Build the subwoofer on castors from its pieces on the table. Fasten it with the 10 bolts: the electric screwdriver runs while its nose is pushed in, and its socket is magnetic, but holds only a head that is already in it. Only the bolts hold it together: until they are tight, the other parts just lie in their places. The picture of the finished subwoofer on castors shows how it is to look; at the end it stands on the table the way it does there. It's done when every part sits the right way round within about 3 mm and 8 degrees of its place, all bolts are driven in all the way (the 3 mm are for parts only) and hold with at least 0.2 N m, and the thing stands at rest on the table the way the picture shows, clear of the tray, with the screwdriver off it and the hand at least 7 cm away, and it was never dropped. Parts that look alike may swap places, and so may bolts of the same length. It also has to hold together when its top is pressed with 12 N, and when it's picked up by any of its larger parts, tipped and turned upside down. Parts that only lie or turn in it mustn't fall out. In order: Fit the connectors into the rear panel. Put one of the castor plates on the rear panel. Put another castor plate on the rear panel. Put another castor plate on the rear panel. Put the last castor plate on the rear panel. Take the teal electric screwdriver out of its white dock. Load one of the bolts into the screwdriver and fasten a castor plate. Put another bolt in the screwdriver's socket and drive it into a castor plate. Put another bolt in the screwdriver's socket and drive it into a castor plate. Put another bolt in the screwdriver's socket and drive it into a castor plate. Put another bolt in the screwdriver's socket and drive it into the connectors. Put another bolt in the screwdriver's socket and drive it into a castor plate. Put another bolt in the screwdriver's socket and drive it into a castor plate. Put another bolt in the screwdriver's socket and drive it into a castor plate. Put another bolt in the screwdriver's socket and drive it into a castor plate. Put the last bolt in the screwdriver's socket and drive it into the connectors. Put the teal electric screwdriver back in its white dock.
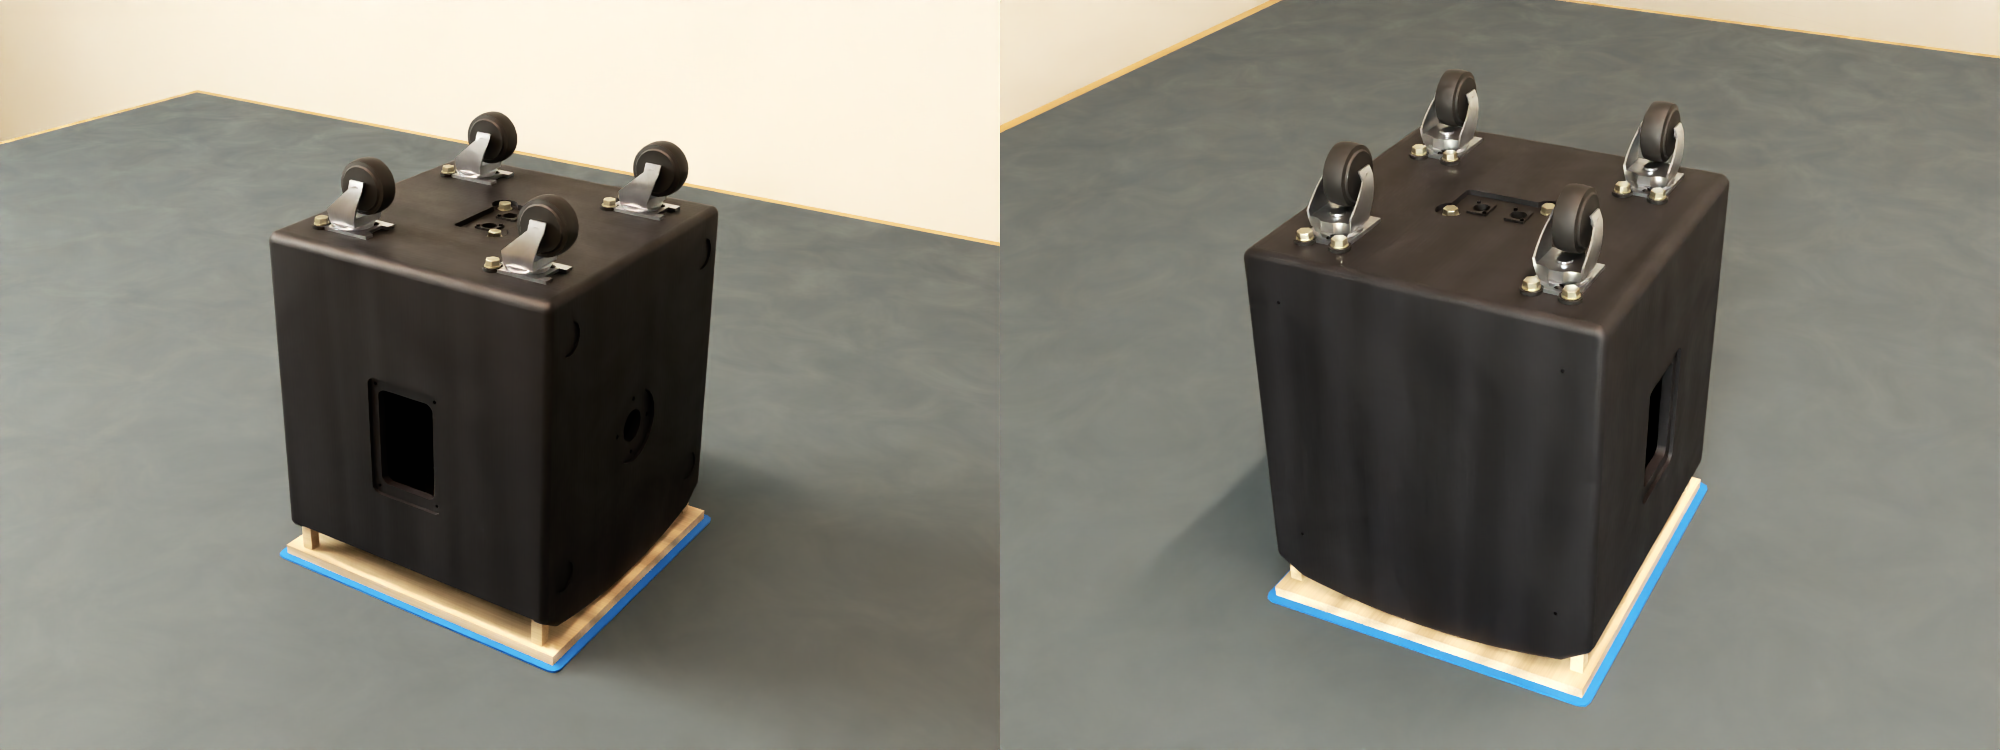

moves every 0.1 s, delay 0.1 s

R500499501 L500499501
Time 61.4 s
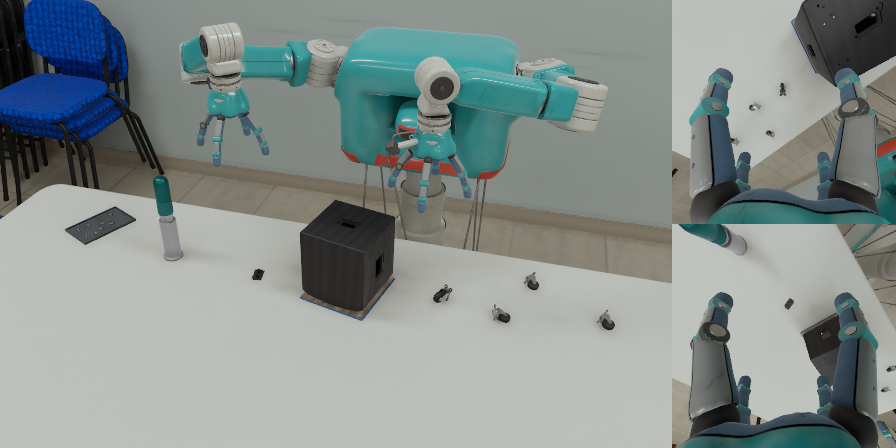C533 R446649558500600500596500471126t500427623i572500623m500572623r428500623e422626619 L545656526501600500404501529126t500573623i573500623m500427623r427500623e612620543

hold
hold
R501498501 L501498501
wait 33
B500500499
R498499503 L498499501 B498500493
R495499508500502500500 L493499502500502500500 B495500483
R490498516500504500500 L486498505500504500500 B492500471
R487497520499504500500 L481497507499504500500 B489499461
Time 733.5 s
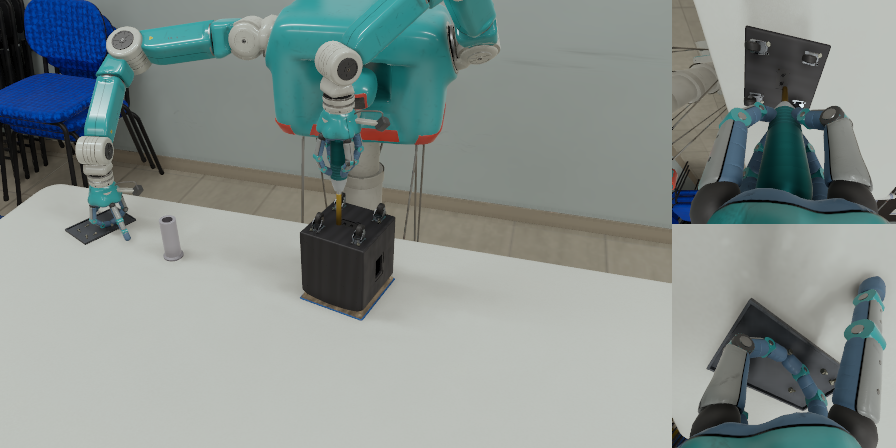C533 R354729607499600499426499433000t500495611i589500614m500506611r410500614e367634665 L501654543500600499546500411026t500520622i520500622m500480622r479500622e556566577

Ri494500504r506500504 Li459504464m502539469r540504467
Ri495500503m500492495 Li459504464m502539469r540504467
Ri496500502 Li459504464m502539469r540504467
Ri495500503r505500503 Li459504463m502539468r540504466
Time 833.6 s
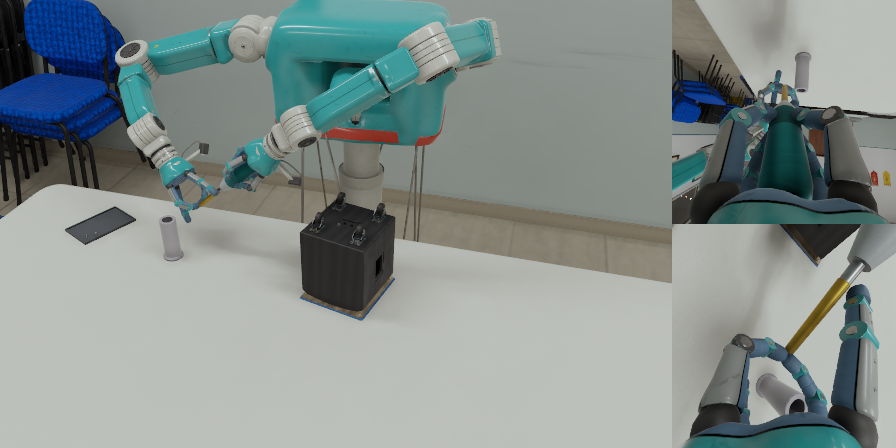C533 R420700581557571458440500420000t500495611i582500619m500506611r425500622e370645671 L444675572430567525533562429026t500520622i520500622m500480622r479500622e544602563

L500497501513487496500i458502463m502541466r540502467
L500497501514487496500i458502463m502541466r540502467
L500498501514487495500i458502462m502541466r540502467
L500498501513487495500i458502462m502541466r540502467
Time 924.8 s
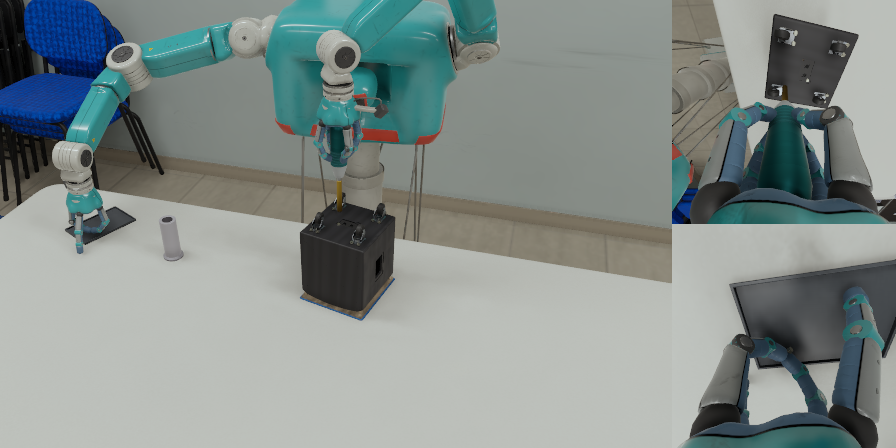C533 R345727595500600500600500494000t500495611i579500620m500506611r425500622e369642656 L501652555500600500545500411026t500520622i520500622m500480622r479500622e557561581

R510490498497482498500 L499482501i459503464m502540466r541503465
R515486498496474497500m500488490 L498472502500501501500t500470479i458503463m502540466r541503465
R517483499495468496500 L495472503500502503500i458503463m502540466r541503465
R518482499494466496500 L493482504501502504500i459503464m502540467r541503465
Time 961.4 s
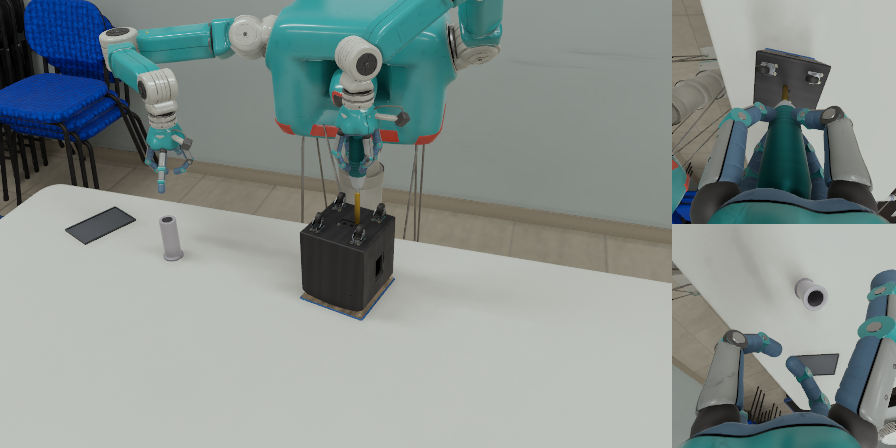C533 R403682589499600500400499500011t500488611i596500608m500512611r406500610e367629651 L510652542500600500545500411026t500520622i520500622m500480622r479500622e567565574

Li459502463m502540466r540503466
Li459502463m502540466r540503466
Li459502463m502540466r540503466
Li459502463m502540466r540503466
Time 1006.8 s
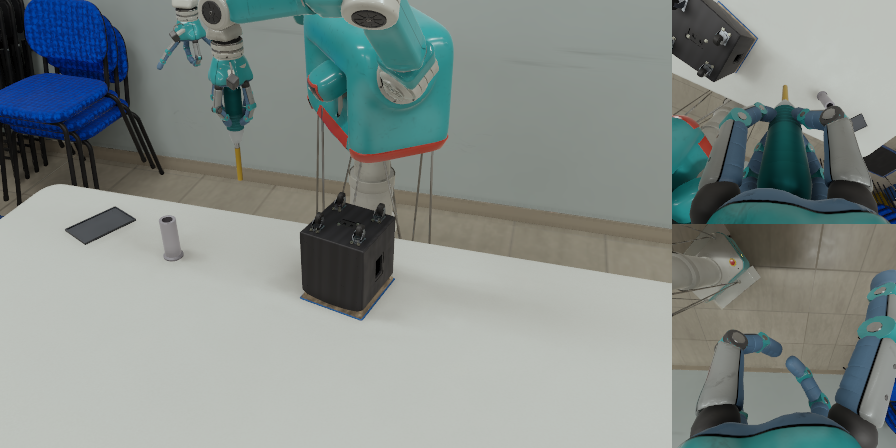C533 R400655694500600501449499586011t500488611i596500608m500512611r406500610e429615759 L451631553501600500447500415026t500520622i520500622m500480622r479500622e517565526

L502497500i458502463m502541466r540502466
Li458502463m502541466r540502466
L501497500i459502464m502541466r541502466
Li459502464m502541466r541502466
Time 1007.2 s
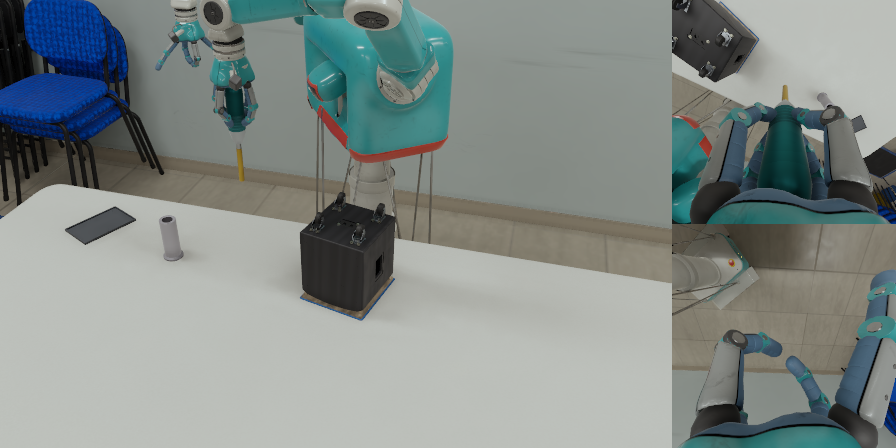C533 R399655694499600500448499586011t500488611i596500608m500512611r406500610e429615759 L451631553501600500447500415026t500520622i520500622m500480622r479500622e517565525

Li458502463m502541466r540502466
Li458502463m502541466r540502466 B500500500
Li458502463m502541466r540502466
Li459502464m502541466r541502466
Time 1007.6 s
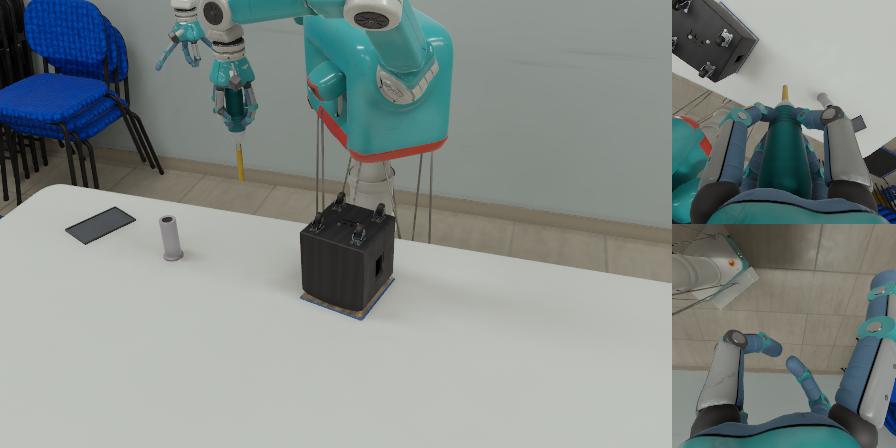C533 R399655693499600500448499585011t500488611i596500608m500512611r406500610e428615758 L451631552501600500448500415026t500520622i520500622m500480622r479500622e517565525

R502498502 L500497502i459502464m502541466r541502466
L501497502i458502463m502540466r540502466
L498500502i458502463m502541466r540502466
L492505503i458502463m502541466r540502466
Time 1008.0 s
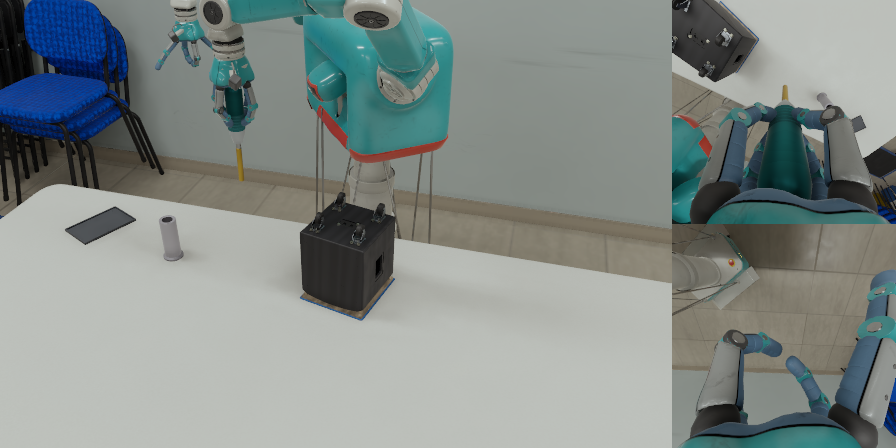C533 R399655694499600500448499585011t500488611i596500608m500512611r406500610e428615759 L451631553501600500447500415026t500520622i520500622m500480622r479500622e516565526

R501499500 L483510508i459502464m502541466r540502466
L473516514i459502464m502540466r540502466
R501499500 L466522517i458502463m502540466r540502466
R499499499 L462526517i458502463m502540466r540502466
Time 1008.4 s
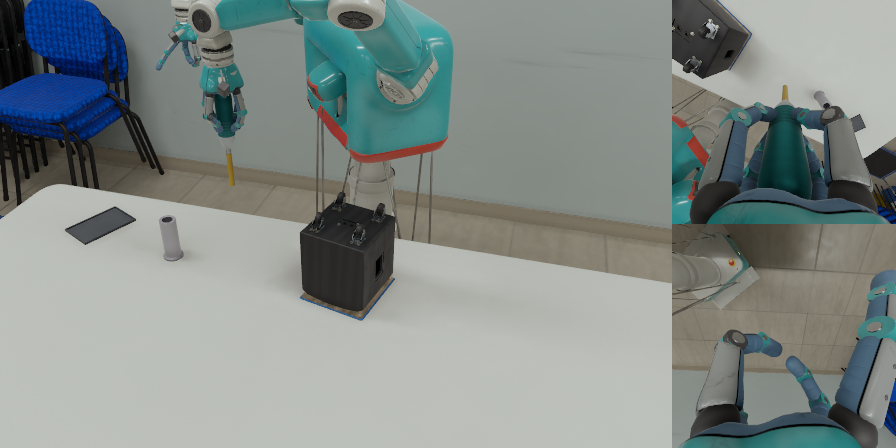C533 R400655694499600500448499586011t500488611i596500608m500512611r406500610e429615759 L441638557501600500447501415026t500520622i520500622m500480622r479500622e503567531

L460527517i458502463m502540466r540502466
L460526518i458502463m502540466r540502466
L460526518i459502463m502540466r541502466
L460526517i459502463m502540466r541502466
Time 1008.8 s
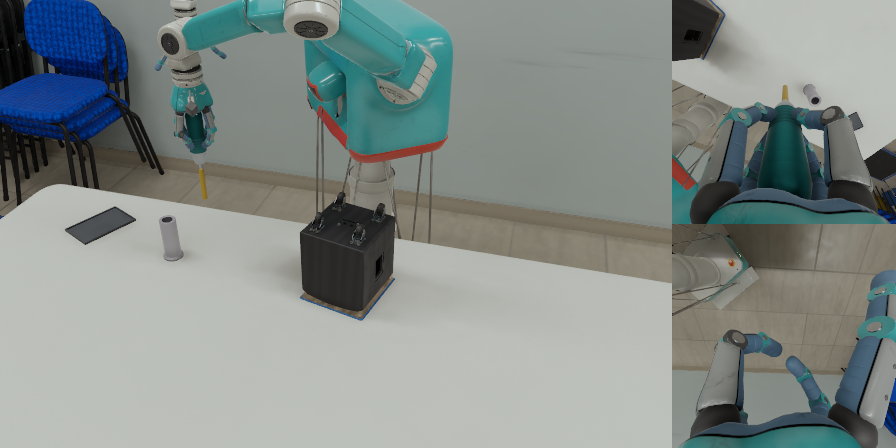C533 R399655694499600501448499586011t500488611i596500608m500512611r406500610e429615759 L423651564501600500447501415026t500520622i520500622m500480622r479500622e484576539

L461525517i458502463m502540466r540502466
L462523516i458502463m502540466r540502466
L468519514i458502463m502540466r541502466
L478512510i459502463m502540466r541502466
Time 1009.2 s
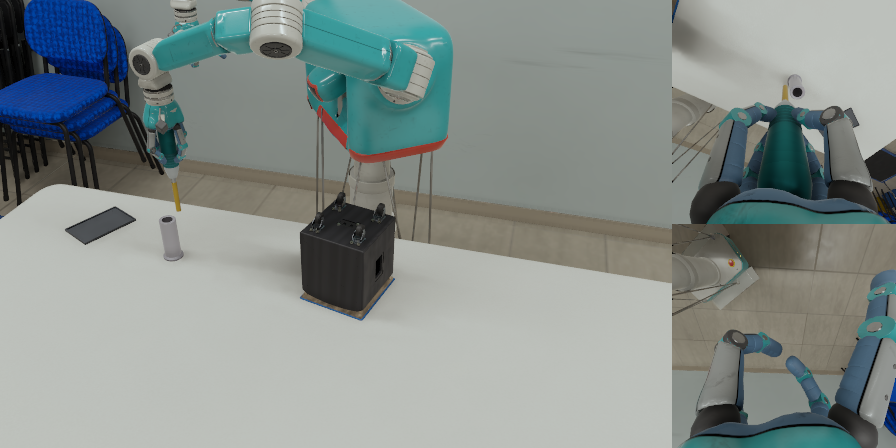C533 R399655694499600501448499586011t500488611i596500608m500512611r406500610e429615759 L406663571501600500447501415026t500520622i520500622m500480622r479500622e470589550

L488505506i459502463m502540466r541502466
L496500503i458502463m502540466r541502466
L500498501500500501500i458502463m502540466r540502466
Li459502463m502540466r541502466
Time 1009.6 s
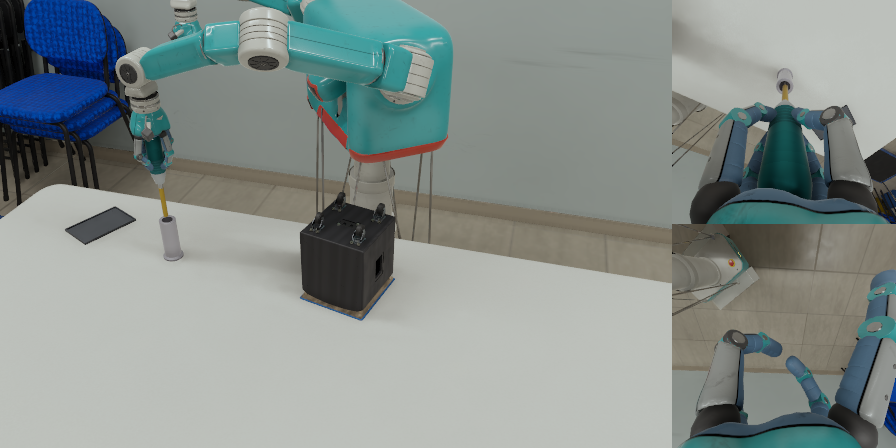C533 R399655694499600500448499586011t500488611i596500608m500512611r406500610e429615759 L401666573501600500447501415026t500520622i520500622m500481622r479500622e467592553

Li459502463m502540466r541502466
Li458502463m502540466r541502466
Li458502463m502540466r540502466
Li459502463m502540466r541502466
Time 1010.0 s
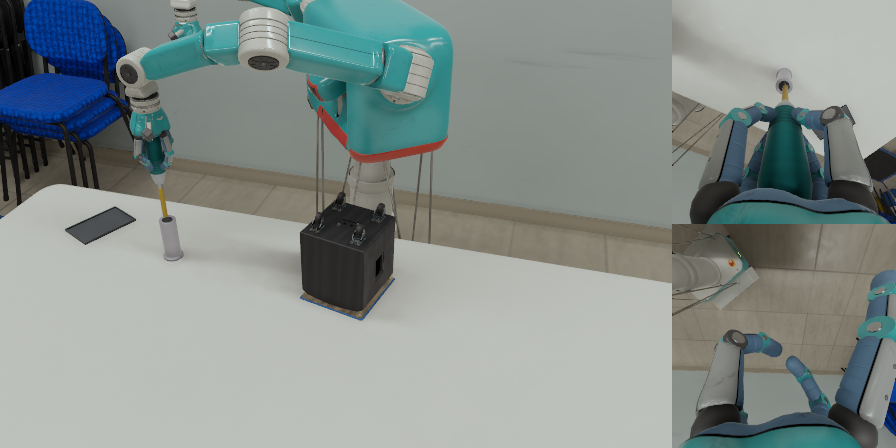C533 R399655694499600500448499586011t500488611i596500608m500512611r406500610e429615759 L401666573500600500447501415026t500520622i520500622m500481622r479500622e468592553

Li459502463m502540466r541502466
Li458502463m502540466r541502466
Li458502463m502540466r540502466
Li459502463m502540466r541502466
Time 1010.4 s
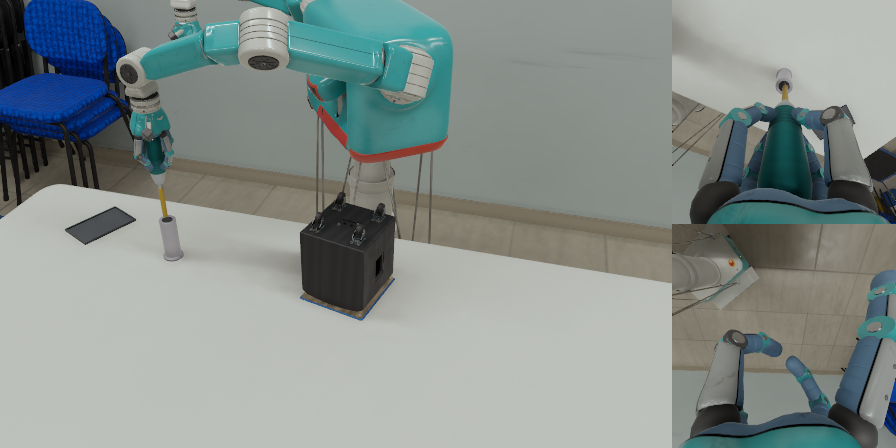C533 R399655694499600500448499586011t500488611i596500608m500512611r406500610e429615759 L401666573500600500447501415026t500520622i520500622m500481622r479500622e468592553

Li459502463m502540466r541502466
Li458502463m502540466r541502466
Li458502463m502540466r540502466
Li459502463m502540466r541502466
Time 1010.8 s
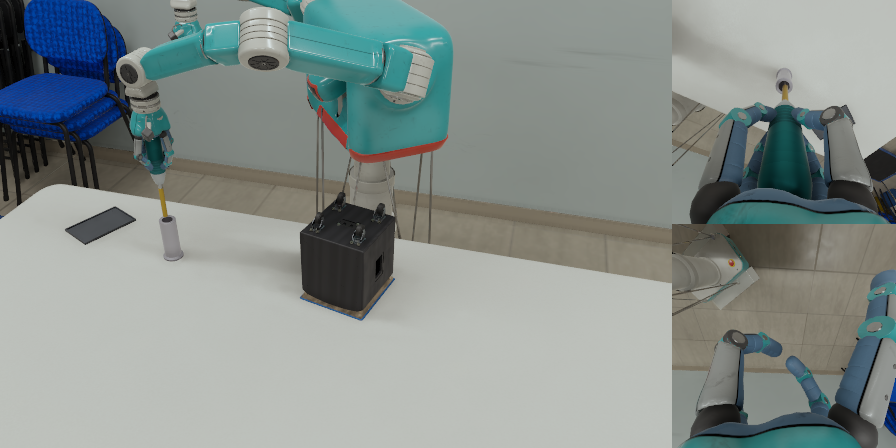C533 R399655694499600500448499586011t500488611i596500608m500512611r406500610e429615759 L401666573500600500447501415026t500520622i520500622m500481622r479500622e468592553

Li459502464m502540466r541502466
Li458502463m502540466r541502466
Li458502463m502540466r540502466
Li458502463m502540466r540502466
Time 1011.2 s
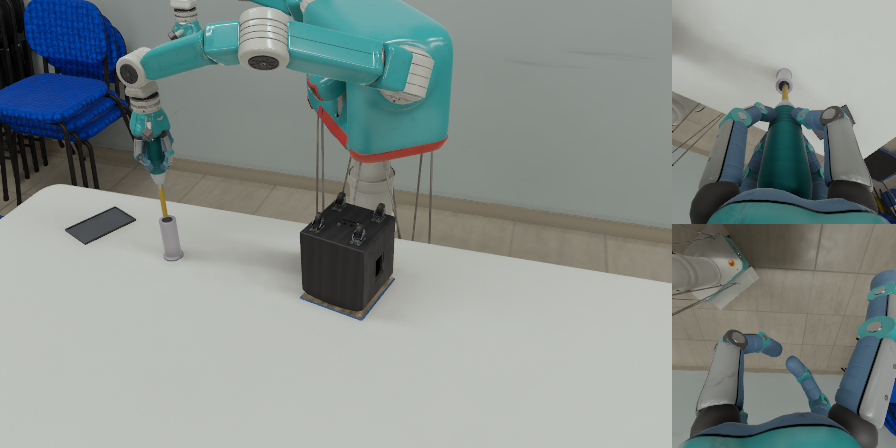C533 R399655694499600500448499586011t500488611i596500608m500512611r406500610e429615759 L401666573500600500447501415026t500520622i520500622m500481622r479500622e468592553

Li459502463m502540466r541502466
Li459502463m502540466r541502466
L502498501i458502463m502540466r541502466
L502501502i458502463m502540466r541502466
L502507503499500501500i459502463m502540466r541502466
L503516504i459502464m502540466r541502466
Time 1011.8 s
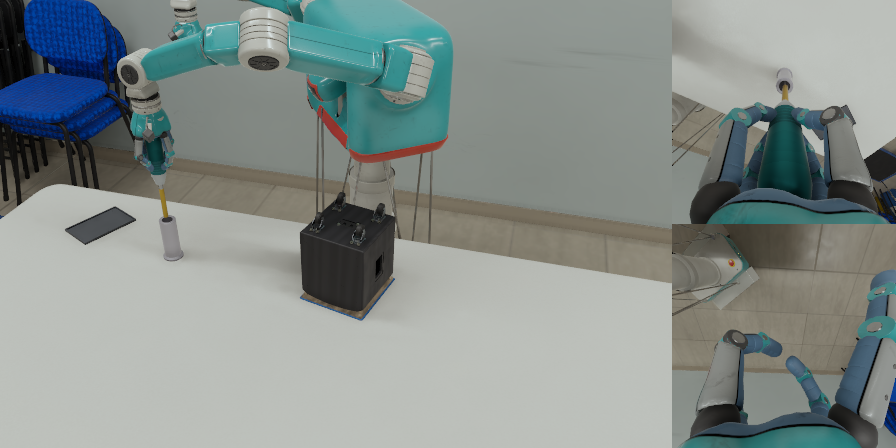C533 R399655694499600500448499586011t500488611i596500608m500512611r406500610e429615759 L401668574500600500447500415026t500520622i520500622m500481622r479500622e467593553

L502524503i458502463m502540466r541502466
L502530501i458502463m502540466r540502466
L502532500i458502463m502540466r541502466
L501531500i458502463m502540466r541502466
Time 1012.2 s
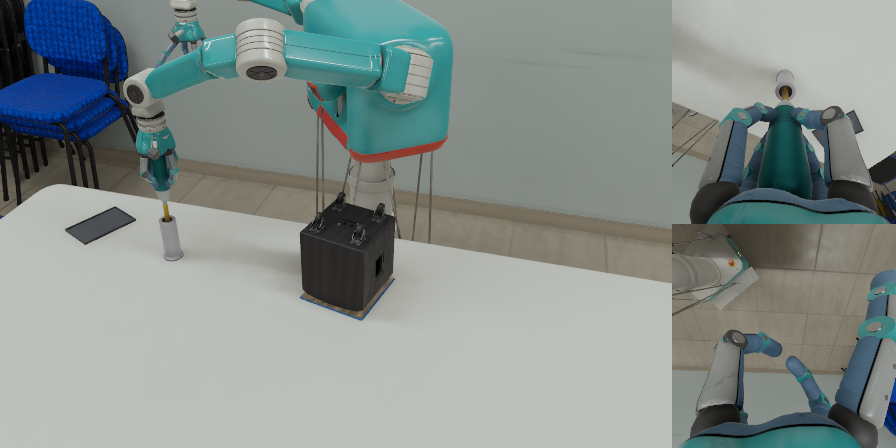C533 R399655694499600501448499586011t500488611i596500608m500512611r406500610e429615759 L402682575500600500447500415026t500520622i520500622m500481622r479500622e465599553

L500524501i458502463m502540466r541502466
L500516500i459502463m502540466r541502466
L501507500t501470479i459502463m502540466r541502466
Li458502463m502540466r541502466
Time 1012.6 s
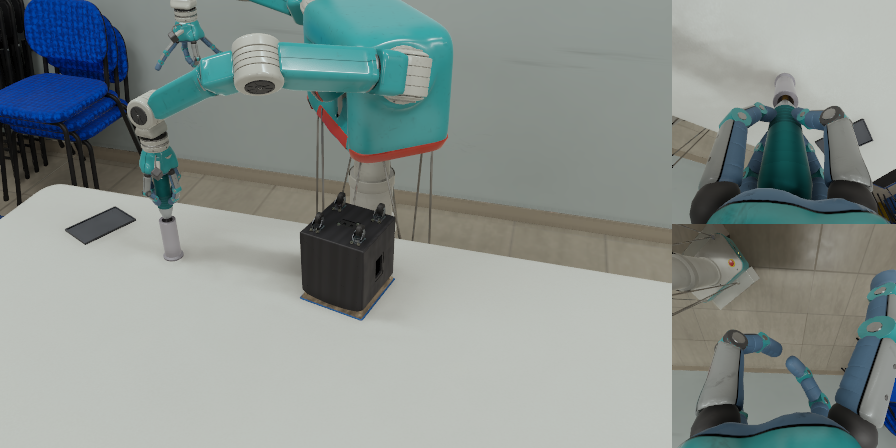C533 R399655694499600500448499586011t500488611i596500608m500512611r406500610e429615759 L402691575500600500447500415026t500520622i520500622m500481622r479500622e464605554

Li458502463m502540466r541502466
Li459502463m502540466r541502466
Li459502464m502540466r541502466
Li458502463m502540466r541502466
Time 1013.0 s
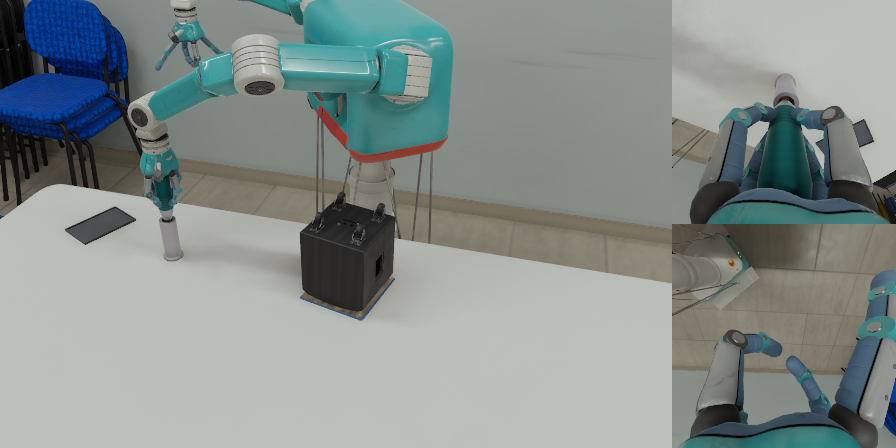C533 R399655694499600500448499586011t500488611i596500608m500512611r406500610e429615759 L402690575500600500447500415026t500520622i520500622m500480622r479500622e464605554

Li458502463m502540466r541502466
Li458502463m502540466r541502466
L501499500i459502464m502540466r541502466
L501501500i459502464m502540466r541502466
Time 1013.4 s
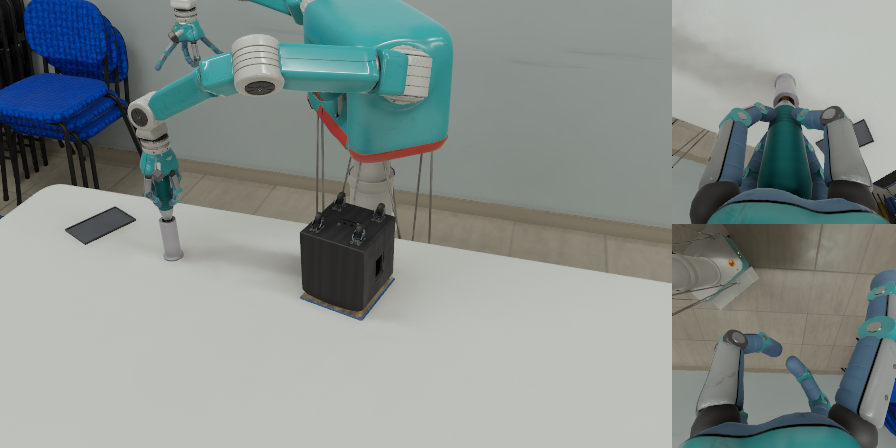C533 R399655694499600500448499586011t500488611i596500608m500512611r406500610e429615759 L402691574500600500447500415026t500520622i520500622m500480622r479500622e464605554

L501503501i458502463m502540466r541502466
L500503501i458502463m502540466r540502466
L501504501i459502464m502540467r541502466
L501504501i459502464m502540466r541502466
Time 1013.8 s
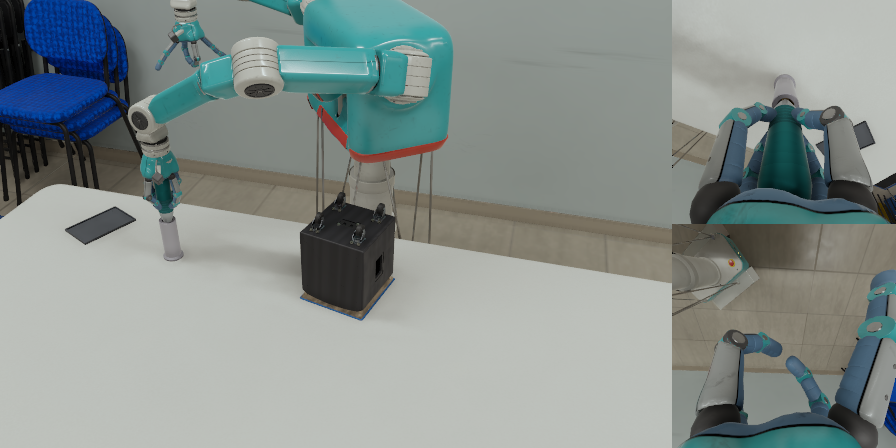C533 R399655694499600500448499586011t500488611i596500608m500512611r406500610e429615759 L401693574500600499447499415026t500520622i520500622m500481622r479500622e463606554

L501504501i459502464m502540466r540502466
L501502502i459502464m502540466r540502466e499501504
L501497501i459502464m502540466r540502466
Li459502464m502540466r540502466
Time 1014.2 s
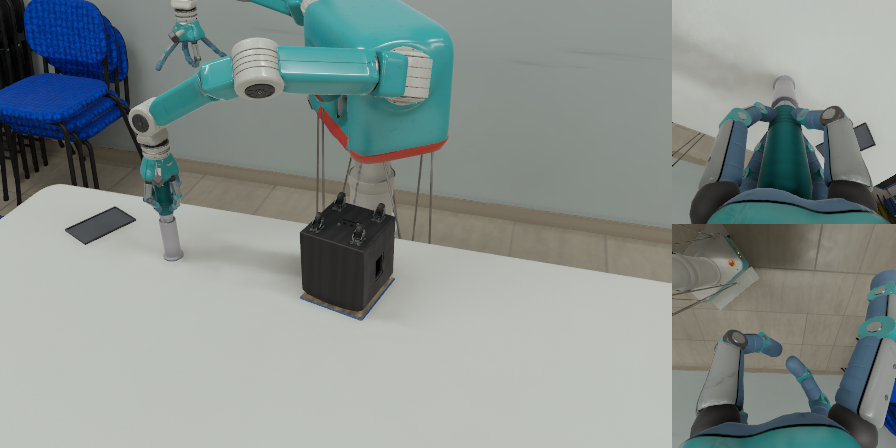C533 R400655694499600500448499586011t500488611i596500608m500512611r406500610e428616759 L401693574500600499447499415026t500520622i520500622m500481622r479500622e463607555

L501498501i458502463m502540466r540502466
Li459502464m502540466r540502466
Li459502464m502540466r541502466
Li459502464m502540467r541502466
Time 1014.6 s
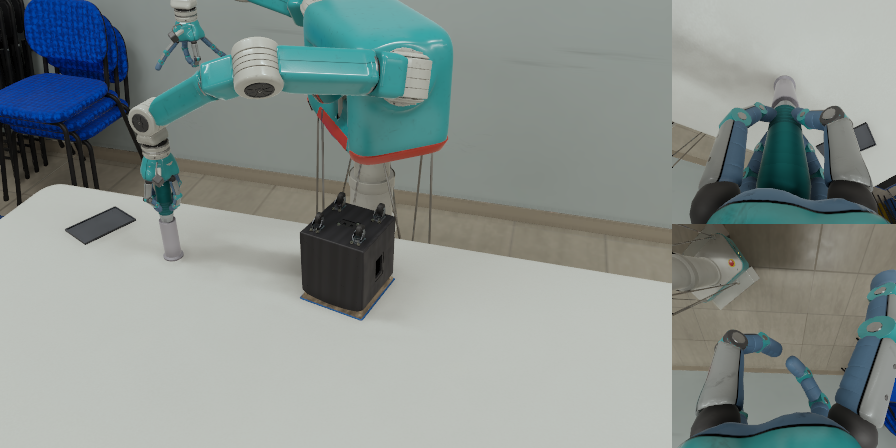C533 R399655694499600500448499586011t500488611i596500608m500512611r406500610e428615759 L401694574500600499447499415026t500520622i520500622m500481622r479500622e463606555

Li459502464m502540466r540502466
Li459502464m502540466r540502466
Li458502464m502540467r540502466
L501499502t500475485i464502473m502535475r535502475
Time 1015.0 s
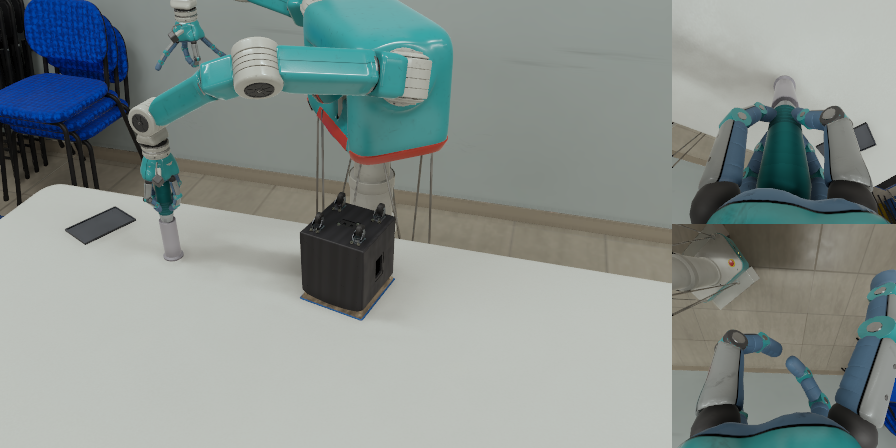C533 R399655694499600500448499586011t500488611i596500608m500512611r406500610e428615759 L401694574500600499447499415026t500520622i520500622m500481622r479500622e463606555

Lt500490495i484501492m501515493r516501493
Lt500501500i500500501m500499500r500500501
Lt500502500i501500500m500498500r499500500
Lt500502500i502500500m500497500r498500500
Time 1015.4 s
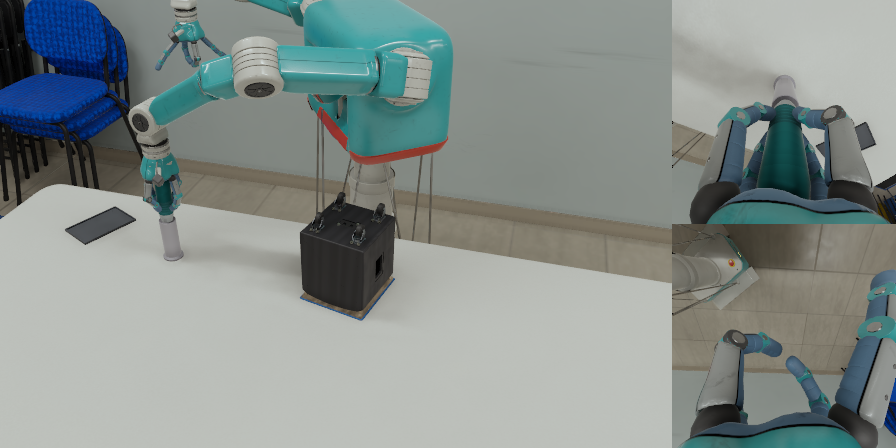C533 R399655694499600500448499586011t500488611i596500608m500512611r406500610e428615759 L401693575500600499447499415031t500522622i522500623m500478623r477500623e463606555

Lt500503499i503500499m500497499r497500499
Lt500512500i513500500m500488500r488500500
Lt500524500i523500499m500480500r480500500
L501498500t500519501i519500500m500482501r483500501
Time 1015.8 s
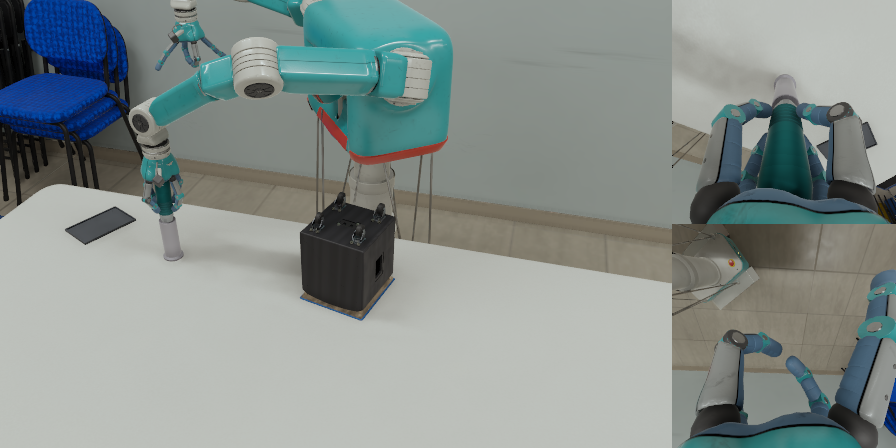C533 R399655694499600500448499586011t500488611i596500608m500512611r406500610e428615759 L402694575500600500447500415054t500535622i533500623m500468623r467500623e463607555

Lt500510500i511500500m500488500
Lt500501500r495500500
Lt500499501
hold
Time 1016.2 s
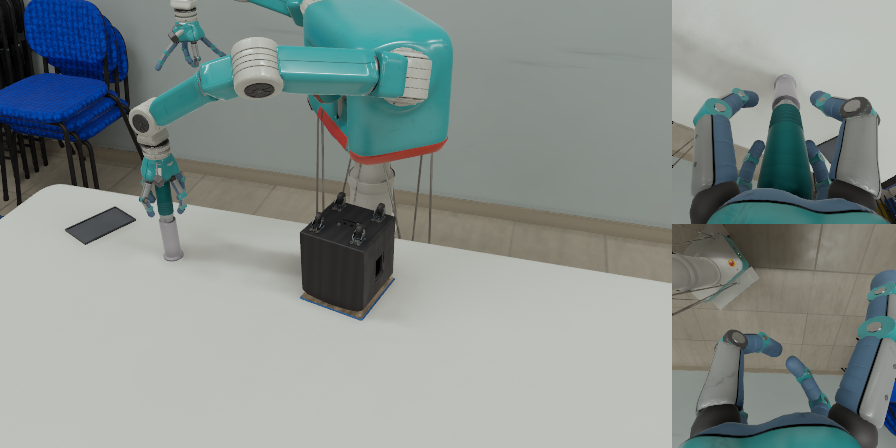C533 R399655694499600500448499586011t500488611i596500608m500512611r406500610e428615759 L402694575500600500447500415075t500544623i544500623m500456623r456500623e463607555

hold
hold
hold
L501496500
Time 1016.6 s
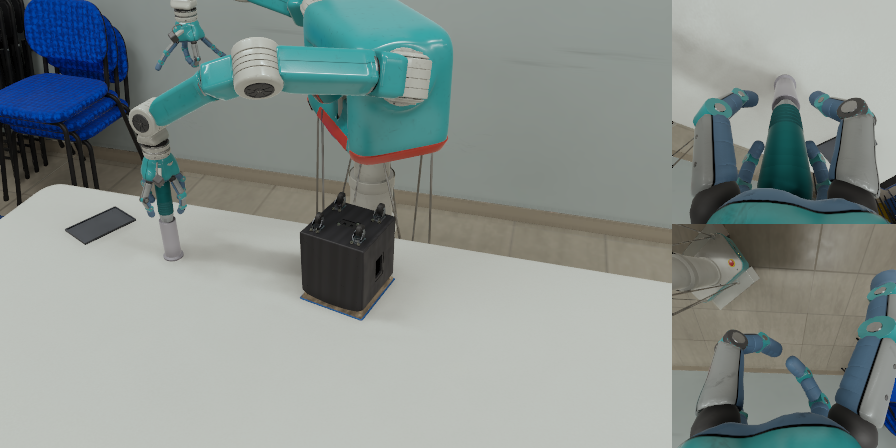C533 R399655694499600500448499586011t500488611i596500608m500512611r406500610e428615759 L402694575500600500447500415075t500544624i544500623m500456623r456500623e463607555

L501490500
L502483501
L502473502
L501465502
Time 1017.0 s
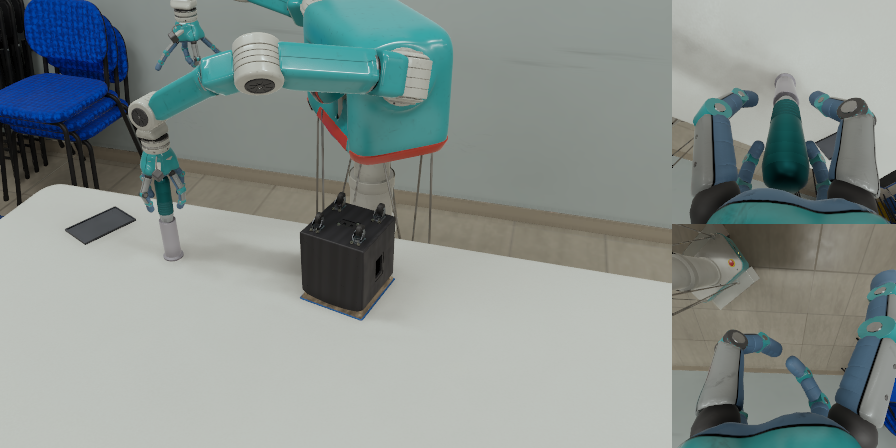C533 R399655694499600500448499586011t500488611i596500608m500512611r406500610e428615759 L402687575500600499447499415075t500544624i544500623m500456623r456500623e464602554

L501460501
L501459500
L501460499
L500464499
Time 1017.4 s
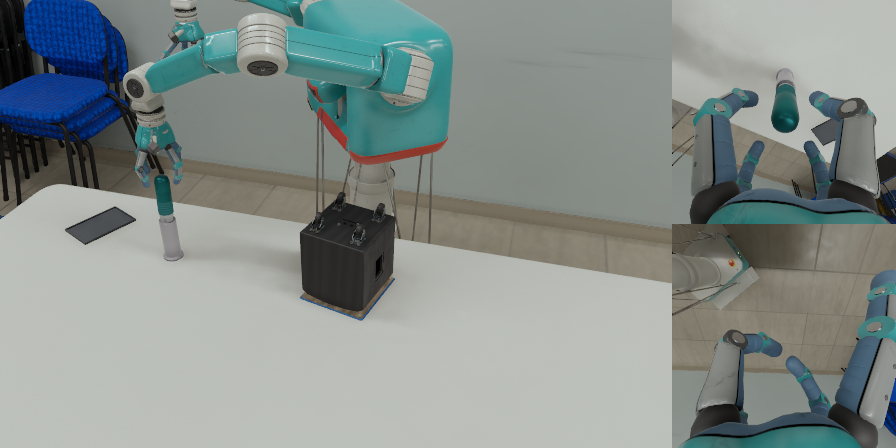C533 R399655694499600500448499586011t500488611i596500608m500512611r406500610e428615759 L402671575499600500447499415075t500544624i544500623m500456623r456500623e467593554

L500472500
L501481500
L501490500
L501495500
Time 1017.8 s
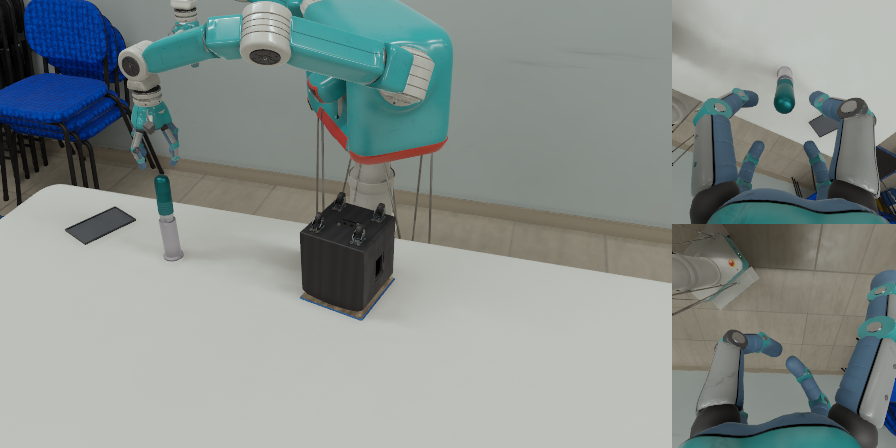C533 R399655694499600500448499586011t500488611i596500608m500512611r406500610e428615759 L402663575500600500447499415075t500544624i544500623m500456623r456500623e469590554

hold
hold
hold
hold
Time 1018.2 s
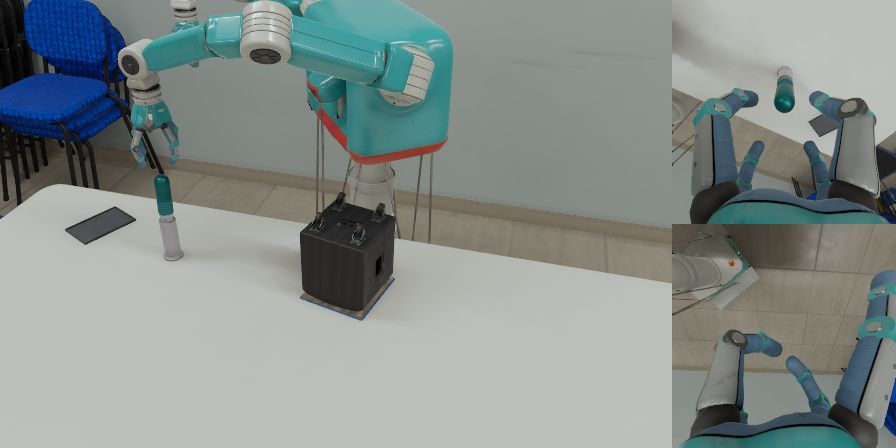C533 R399655694499600500448499586011t500488611i596500608m500512611r406500610e428615759 L402662575500600500447499415075t500544624i544500623m500456623r456500623e469590554

hold
hold
hold
hold
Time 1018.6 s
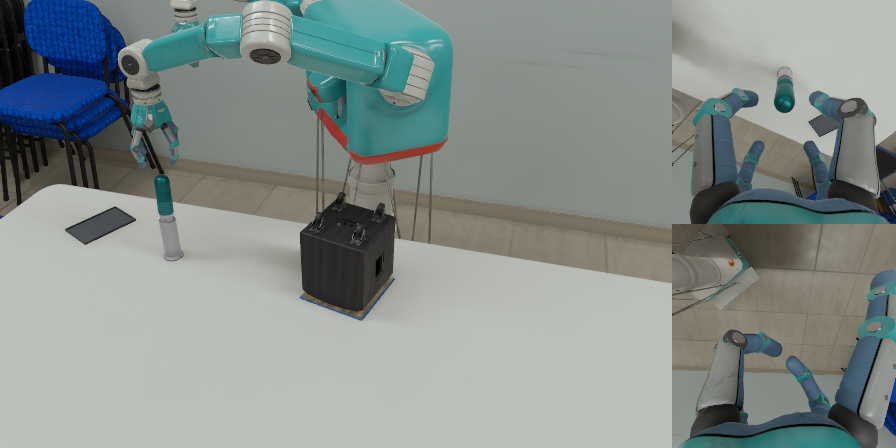C533 R399655694499600500448499586011t500488611i596500608m500512611r406500610e428615759 L402662575500600500447499415075t500544624i544500623m500456623r456500623e469590554

hold
hold
hold
hold
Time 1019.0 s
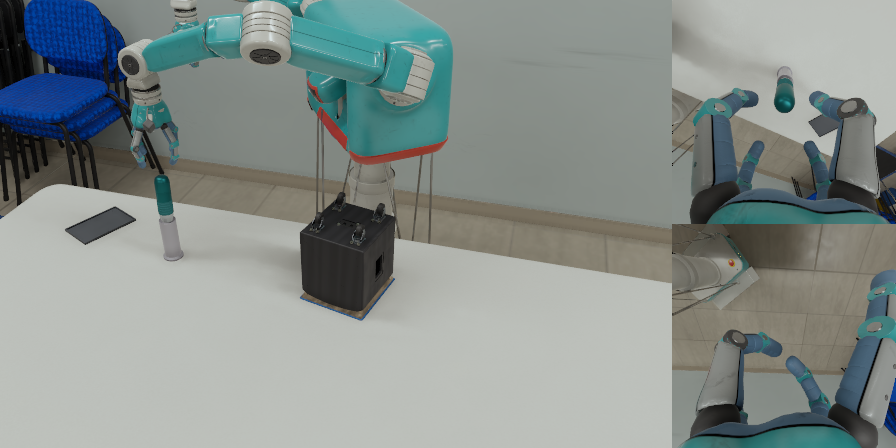C533 R399655694499600500448499586011t500488611i596500608m500512611r406500610e428615759 L402663575500600500447499415075t500544624i544500623m500456623r456500623e469590554

hold
hold
hold
hold
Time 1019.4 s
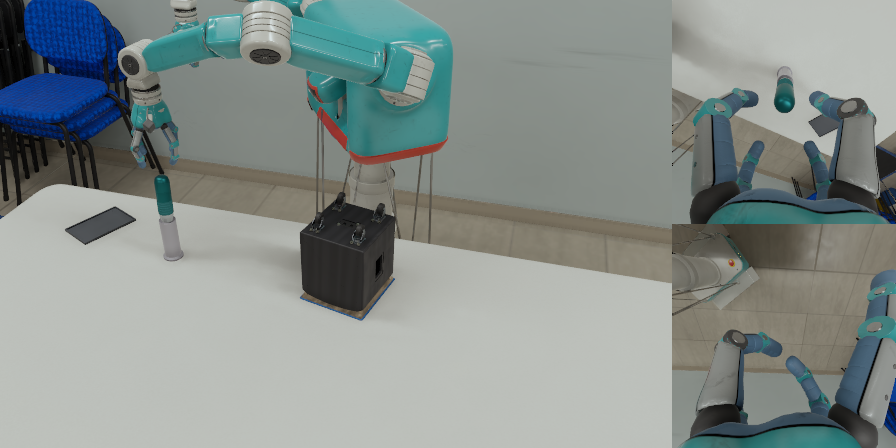C533 R399655694499600500448499586011t500488611i596500608m500512611r406500610e428615759 L402663575500600500447499415075t500544624i544500623m500456623r456500623e469590554

hold
hold
hold
hold
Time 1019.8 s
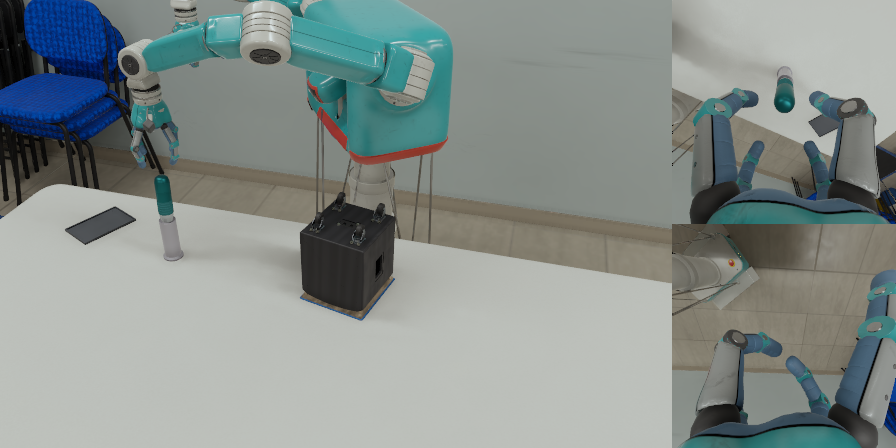C533 R399655694499600500448499586011t500488611i596500608m500512611r406500610e428615759 L402663575500600500447499415075t500544624i544500623m500456623r456500623e469590554

hold
hold
hold
hold
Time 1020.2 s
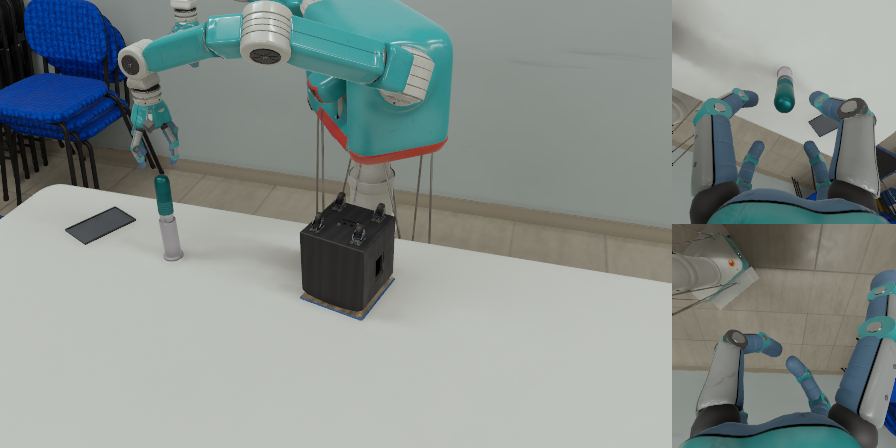C533 R399655694499600500448499586011t500488611i596500608m500512611r406500610e428615759 L402663575500600500447499415075t500544624i544500623m500456623r456500623e469590554

hold
hold
hold
hold
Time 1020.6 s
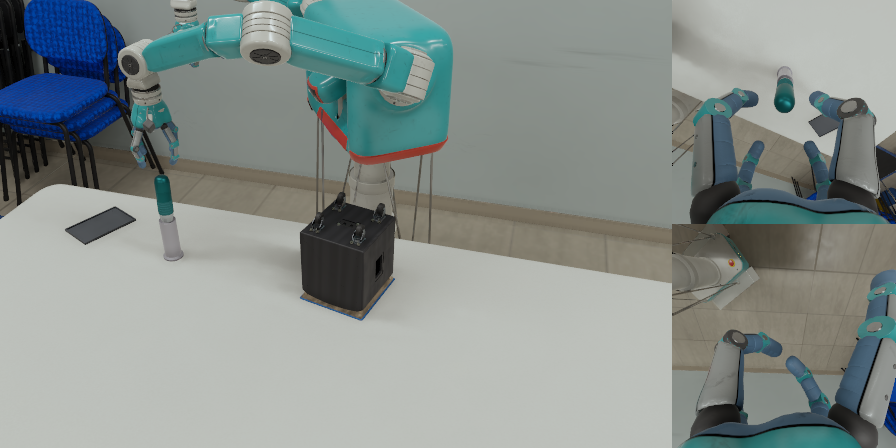C533 R399655694499600500448499586011t500488611i596500608m500512611r406500610e428615759 L402662575500600500447499415075t500544624i544500623m500456623r456500623e469590554

hold
hold
hold
hold
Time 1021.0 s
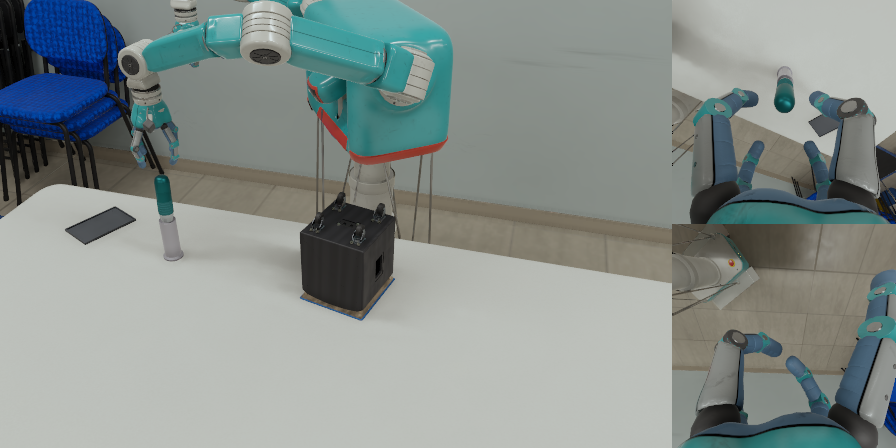C533 R399655694499600500448499586011t500488611i596500608m500512611r406500610e428615759 L402662575500600500447499415075t500544624i544500623m500456623r456500623e469590554

hold
hold
hold
hold
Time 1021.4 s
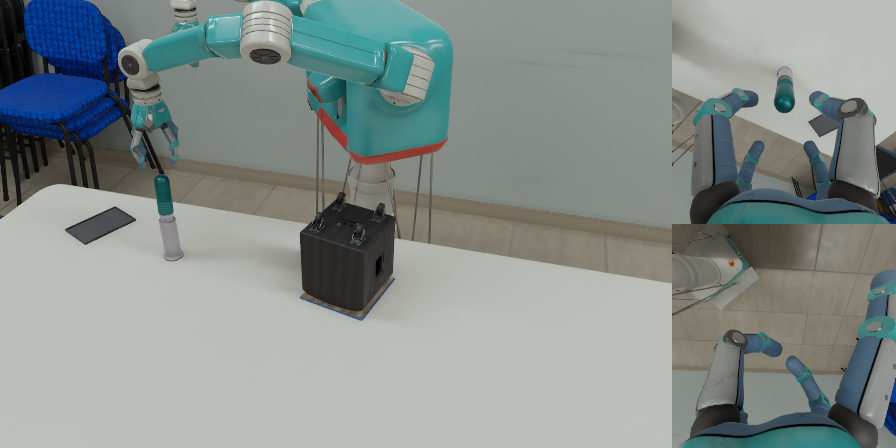C533 R399655694499600500448499586011t500488611i596500608m500512611r406500610e428615759 L402662575500600500447499415075t500544624i544500623m500456623r456500623e469590554

hold
hold
hold
hold
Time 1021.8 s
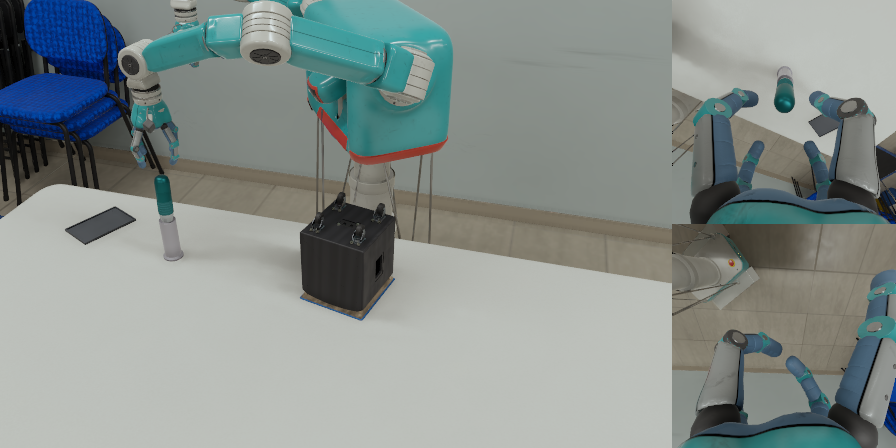C533 R399655694499600500448499586011t500488611i596500608m500512611r406500610e428615759 L402662575500600500447499415075t500544624i544500623m500456623r456500623e469590554

hold
hold
hold
hold
